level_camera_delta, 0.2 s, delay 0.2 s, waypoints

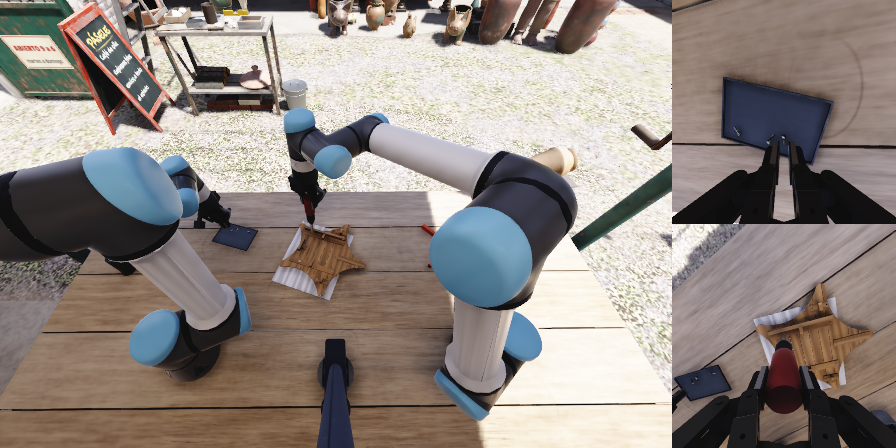R -89 639 558, 0 100 -2, 83 -1 -56, 34. L -423 793 579, 19 98 -2, -98 19 10, 10. Camera 855, 0 81 59, 100 0 0

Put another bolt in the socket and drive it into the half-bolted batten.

R500505499502500500466 L500499500500500500500
